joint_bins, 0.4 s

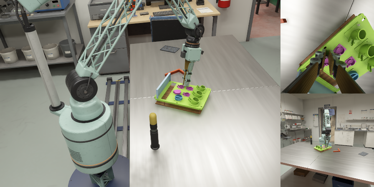R joints 30 37 109 -6 46 -160, 581 -350 828, -23 4 -97, -69 -71 13, 10. Torso joints 6. Base. Camera -683 -901 1708, 66 49 -57, 54 -84 -9

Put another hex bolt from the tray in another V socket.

127 124 123 128 138 130 49 128 128 128 128
